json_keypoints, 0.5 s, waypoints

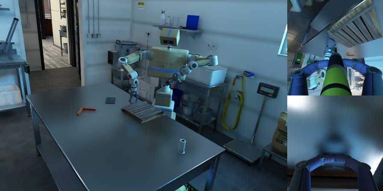R 378 -273 -1, 5 7 -100, -80 60 0, 0, tips 0 -9 129, 0 5 130. L 393 31 262, 6 -75 -66, 98 15 -9, 25, tips 0 22 130, 0 -19 130. Base. Camera 2334 156 894, -92 -16 -37, -20 98 7
{"right": {"points": [372.1, -281.7, 118.6, 386.1, -279.3, -1.0, 370.1, -267.3, -0.9], "thumb": [0.0, -9.0, 129.3], "index": [0.0, 4.6, 130.0]}, "left": {"points": [386.6, 120.1, 341.7, 415.4, 33.9, 260.2, 371.3, 27.1, 264.1], "thumb": [0.0, 21.9, 129.9], "index": [0.0, -19.4, 130.0]}, "base": [0.0, 0.0, 0.000]}

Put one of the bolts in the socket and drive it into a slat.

{"right": {"points": [369.6, -306.3, 118.6, 378.7, -311.2, -1.4, 362.3, -298.9, -1.4], "thumb": [0.0, -6.0, 128.4], "index": [0.0, 0.5, 127.6]}, "left": {"points": [386.6, 120.4, 342.5, 408.1, 33.2, 261.4, 378.5, 28.6, 264.1], "thumb": [0.0, 1.9, 118.0], "index": [0.0, 9.7, 109.0]}}
